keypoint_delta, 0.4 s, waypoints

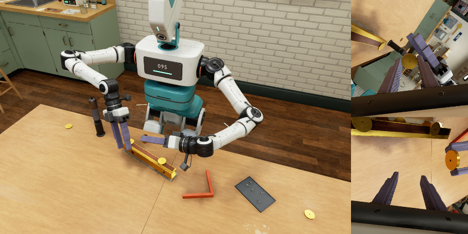R -205 733 685, 21 86 -46, 70 -46 -54, 54. L -107 695 690, -88 26 40, -46 -70 -54, 38. Base. Camera 895, 1 64 77, 100 -2 0

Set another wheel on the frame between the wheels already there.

R424484533499501501499501501 L478468524548606511523553458 B500500500
